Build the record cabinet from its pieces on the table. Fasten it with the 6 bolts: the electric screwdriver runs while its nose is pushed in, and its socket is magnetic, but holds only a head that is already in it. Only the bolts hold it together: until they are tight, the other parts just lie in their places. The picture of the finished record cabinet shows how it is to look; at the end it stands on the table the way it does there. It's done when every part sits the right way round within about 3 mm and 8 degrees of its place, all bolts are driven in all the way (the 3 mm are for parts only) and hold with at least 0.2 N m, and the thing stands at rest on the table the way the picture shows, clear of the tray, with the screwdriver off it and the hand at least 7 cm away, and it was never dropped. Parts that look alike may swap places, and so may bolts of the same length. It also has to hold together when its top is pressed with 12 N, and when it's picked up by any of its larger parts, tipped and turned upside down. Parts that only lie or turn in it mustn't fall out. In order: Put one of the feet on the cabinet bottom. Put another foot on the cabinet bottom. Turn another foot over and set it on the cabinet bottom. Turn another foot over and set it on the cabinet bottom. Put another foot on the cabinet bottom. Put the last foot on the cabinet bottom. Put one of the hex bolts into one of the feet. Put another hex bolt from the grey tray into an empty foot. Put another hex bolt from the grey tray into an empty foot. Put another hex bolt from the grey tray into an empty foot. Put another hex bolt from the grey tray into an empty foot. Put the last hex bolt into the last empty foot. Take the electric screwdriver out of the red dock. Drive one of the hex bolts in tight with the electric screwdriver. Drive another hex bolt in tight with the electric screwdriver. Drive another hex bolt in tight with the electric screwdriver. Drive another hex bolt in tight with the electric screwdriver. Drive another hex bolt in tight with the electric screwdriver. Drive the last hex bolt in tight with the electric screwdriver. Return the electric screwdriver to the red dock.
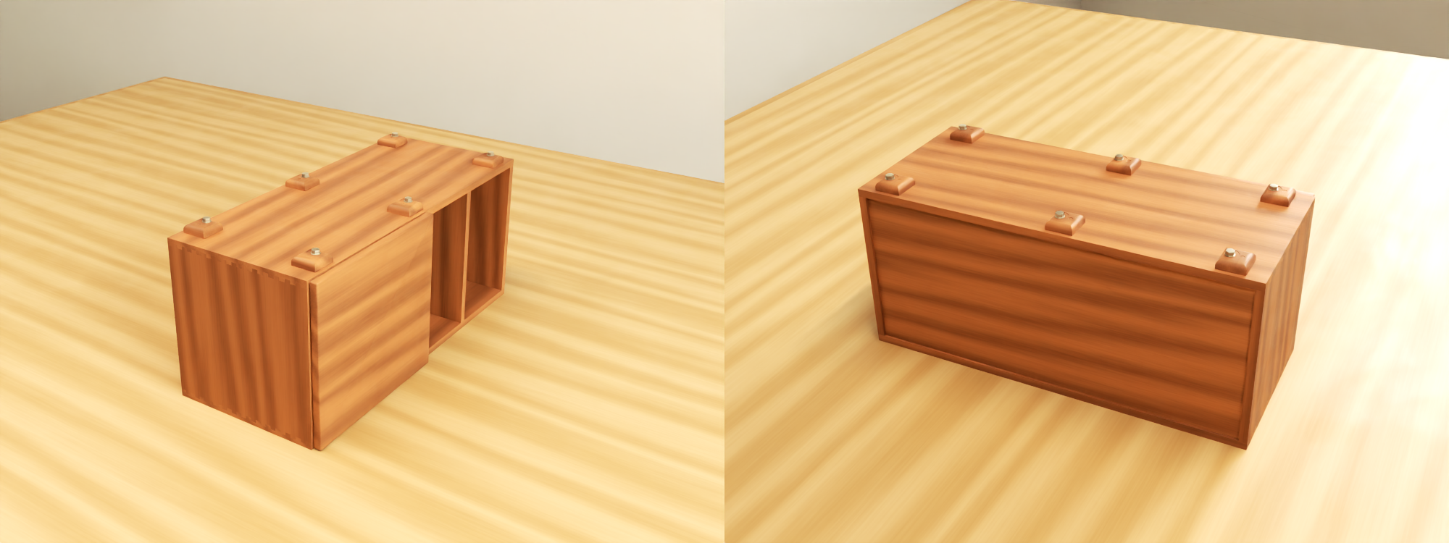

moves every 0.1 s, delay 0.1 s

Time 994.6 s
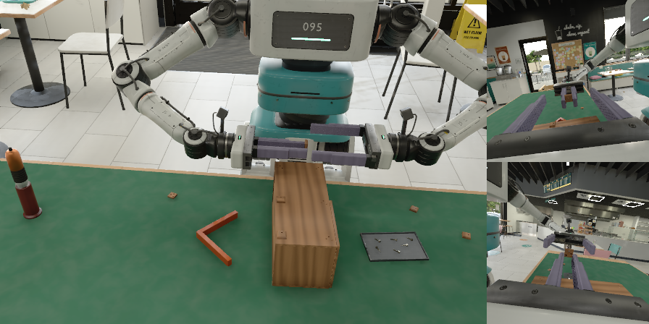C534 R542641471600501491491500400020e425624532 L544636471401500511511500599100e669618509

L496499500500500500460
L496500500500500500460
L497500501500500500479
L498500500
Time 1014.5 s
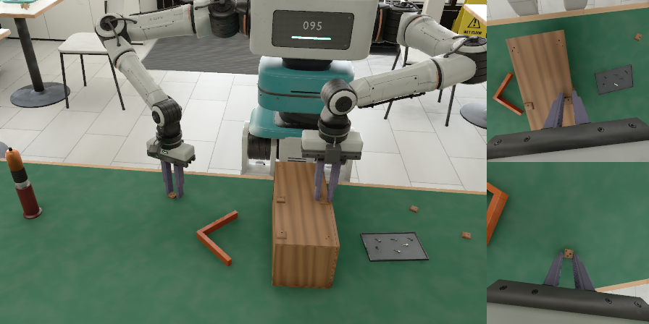C534 R453702500501600501410500544024e412599553 L552665456501600499600499495020e624585473

hold
R501501500500500500497
hold
R500501500500500500497
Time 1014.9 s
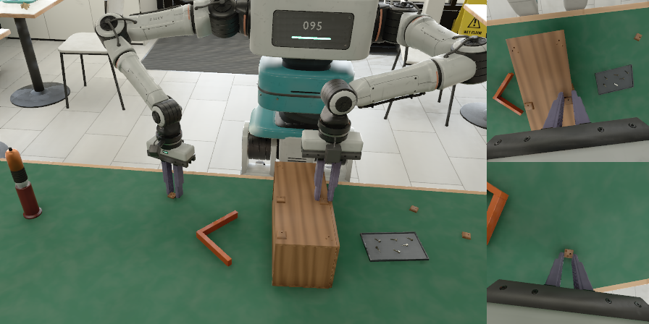C534 R453702500501600501410500544020e412599553 L552665456501600499600499495020e624585473

hold
hold
R500501500500500500496
R500501500500500500508
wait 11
R500501500500500500490
R500498500 L500502500
R500494500 L500501500500500500514
R503488499500497497500 L500501500500500500510
R507482499500493494500
R515476496498488490500 L500497500
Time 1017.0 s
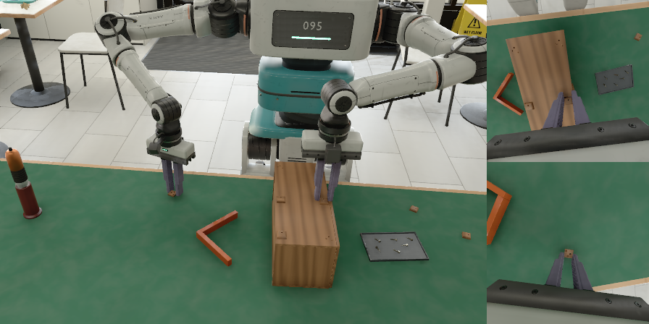C534 R454699500502600501409502542020e412598554 L552665456501600499600499495020e624585473

R525472493496483486500 L500492500
R535471489495479483500 L500489501502498502500
R541471486493477481500 L499489502505496504500
R544471484491477481500 L499489503509493507500
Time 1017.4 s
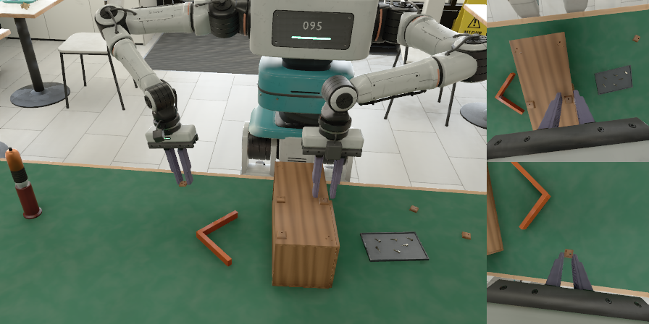C534 R464688497522598499404521518020e411594558 L552663456500600500600500496030e625584473

R544472482489477481500 L499490505512489510500
R545473482487478481500 L499490507514487512500
R547474484486479481500 L498489508516486513540
R547475485484480481500 L498489508517485514540
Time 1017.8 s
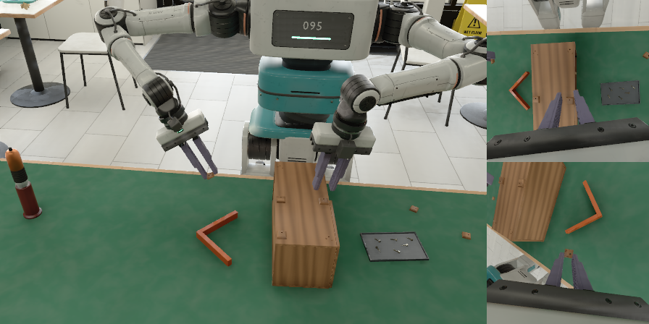C534 R484675490549587497414548481020e411595555 L552658458485598516598513512030e632587475

R547476485483481482500e502505484 L499489508516485514540
R547476484481483482500 L500489508516485514540
R547476483480484482500 L499488508517486514540
R547476483479485482500 L499488508517486514540
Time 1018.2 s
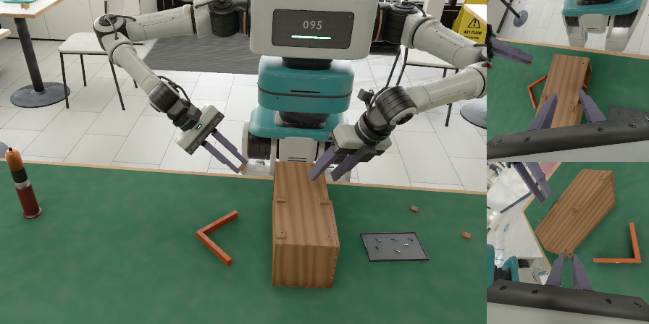C534 R506663483572569494440558445020e413598547 L551653461459586532588527539066e643593480

R546474483477487482500e507518478 L499488507516485514540
R544475484476488482500 L499488507516485514540e524515517
R542476484476490483500 L500487506517486514540
R536479487475492483500 L499487506517486514540
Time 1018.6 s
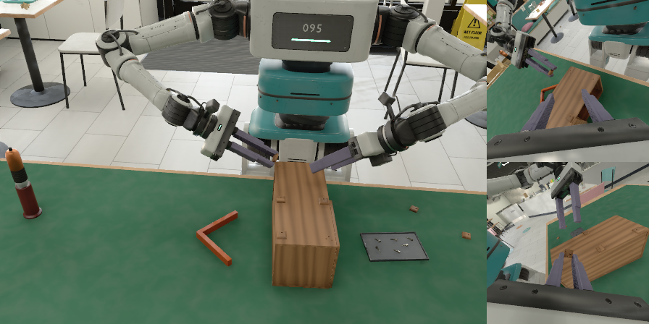C534 R526652476589544493470548417020e416606538 L551649465435565539570532564073e654601487

R528484491474494482500 L500489506516485514533
R519487494475495483500 L500488505516485514500
R513489496477497485500 L500487505516486514500
R510492496482499488500 L499487506517486514500
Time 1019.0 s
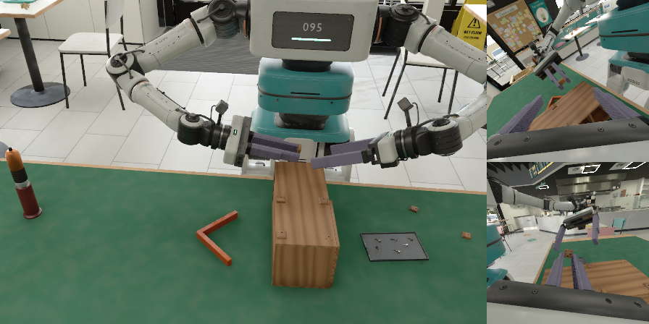C534 R539644472598516491488519403020e423621534 L551643467415540535547526585128e663607496

R507495497487500492500 L499488505517485514500
R504497499493500496500 L497489504515486514500
L495490504514487513500
L492492503511490510500
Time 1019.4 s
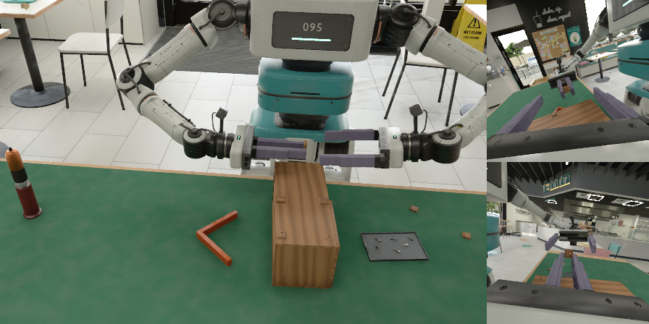C534 R542641471600501490490501400020e427630536 L551638470403513521522511597128e669613506

L491496502507494507500
L491498501504497504500
L493500500
L496500500
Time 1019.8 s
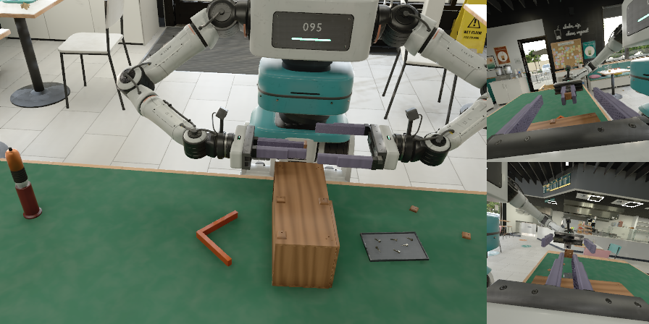C534 R542641471600501490490500400020e427630536 L547636471401500511511501599128e670617510

L498500500
hold
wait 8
L500500500500500500460
L497499500500500500460
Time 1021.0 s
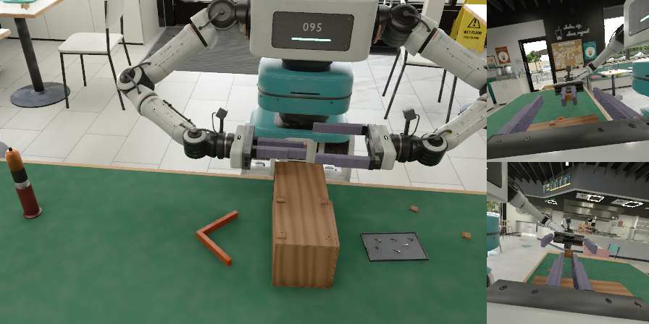C534 R542641471600501490490500400020e427630536 L546636471401500511511501599128e669618510

L494499500500500500460
L495499500
L498500500500500500460
L498500500500500500460
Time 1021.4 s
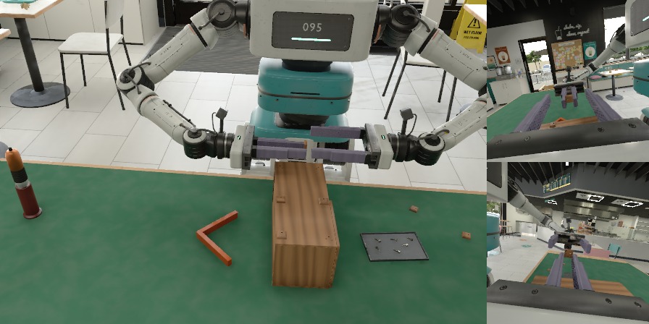C534 R542641471600501490490500400020e427630536 L544636471401500511511501599088e669618509

L495500500500500500460
L495500500500500500460
L497500501
L498500501500500500460
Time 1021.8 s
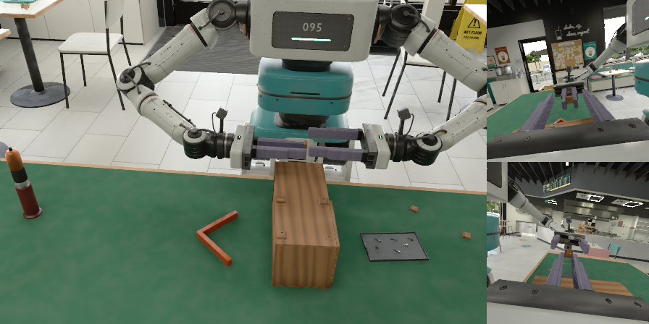C534 R542641471600501490490500400020e427630536 L542636471401500511511501599063e668619508

L497500501500500500477
L497501500
L498501500
L498500501
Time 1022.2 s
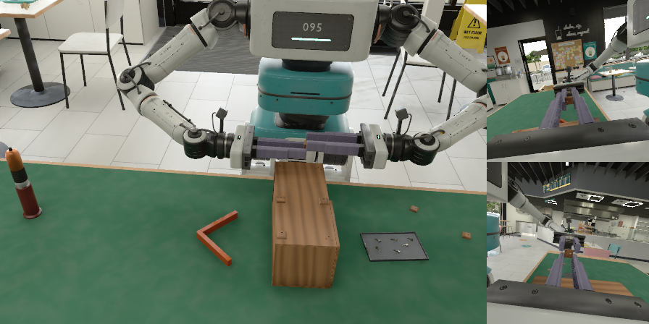C534 R542641471600501490490500400020e427630536 L541636471401500511511501599029e667619507

L498500501
hold
L499500500
hold
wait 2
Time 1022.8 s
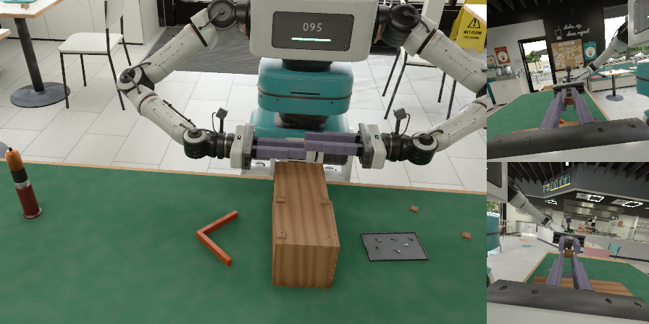C534 R542641471600501490490500400020e427630536 L540636471401500511511501599029e667620507

L500500500500500500495
hold
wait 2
L500500500500500500495
hold
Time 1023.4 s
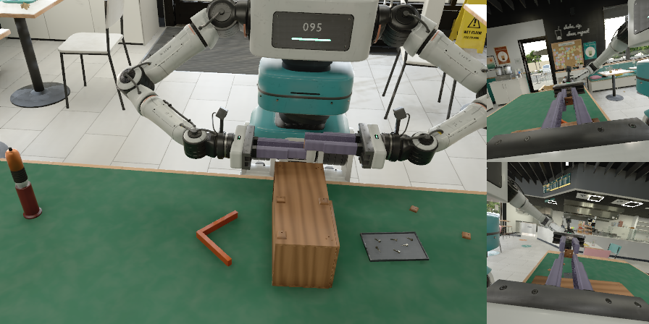C534 R542641471599501490490500400020e427630536 L540636471401500511511501599020e667620507

L500500500500500500495
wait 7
R500500500500499500514
hold
hold
hold
